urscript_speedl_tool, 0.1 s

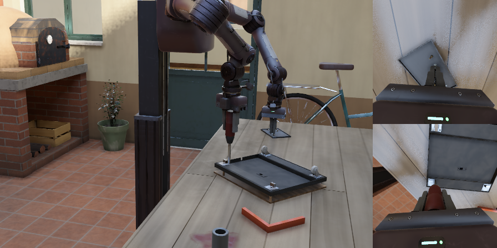R 165 426 1541, 0 100 0, 67 0 -74, 35. L 433 591 2086, 1 100 2, -93 0 37, 2. Base. Camera 1367, 0 26 97, 100 -1 0

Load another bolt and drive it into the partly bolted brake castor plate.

speedl(in_tool([-0.001, 0.004, 0.003, 0.00, 0.00, 0.00]), a=5) # right
rq_move(254) # right
speedl(in_tool([0.000, 0.000, 0.000, 0.00, 0.00, 0.00]), a=5) # left
rq_move(255) # left
set_base([0.000, 0.000, 0.00])
